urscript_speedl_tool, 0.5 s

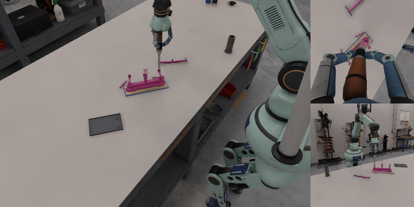R 19 604 955, -1 100 4, 54 4 -84, 22, tips 0 -26 145, 14 6 143, -14 7 143. Base. Camera 836, 0 73 69, 100 1 0

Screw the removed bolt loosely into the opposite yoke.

speedl(in_tool([-0.002, -0.002, -0.004, 0.00, 0.00, 0.00]), a=5)
rq_move(243)
set_thumb([0.000, 0.000, 0.000])
set_index([0.000, 0.000, 0.000])
set_middle([0.000, 0.000, 0.000])
set_base([0.000, 0.000, 0.000])
